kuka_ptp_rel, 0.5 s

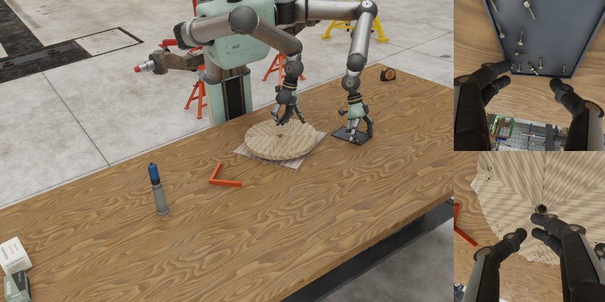R joints 112 -12 -121 105 -67 19 111, 381 2 876, -1 -31 -95, 1 95 -31, 6, tips 0 -13 145, 23 11 147, 0 11 146, -23 101 131. L joints 88 55 -119 107 -42 -28 55, 567 288 788, 43 -3 -90, -16 98 -11, 57, tips 0 40 145, 23 -35 147, 0 -36 147, -23 -103 129. Torso joints 716. Base. Camera 1795 -854 1801, -78 33 -53, 45 89 -11

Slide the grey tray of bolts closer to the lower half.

R: PTP_REL {A1 0.86, A2 0.34, A3 0.72, A4 0.48, A5 -0.39, A6 0.70, A7 0.04}
R: GRIP(5.4)
L: PTP_REL {A1 2.41, A2 4.68, A3 -2.83, A4 5.70, A5 2.65, A6 2.40, A7 -11.25}
L: GRIP(47.9)
L: SET_thumb({thumb_x 0.0, thumb_y -4.9, thumb_z -0.9})
L: SET_index({index_x 0.0, index_y 4.8, index_z -1.3})
L: SET_middle({middle_x 0.0, middle_y 6.7, middle_z -1.0})
L: SET_ring({ring_x 0.0, ring_y 4.2, ring_z 3.8})
SET_torso({t1 -7.4})
SET_base({forward -0.3, left -0.1, turn_left 0.02})
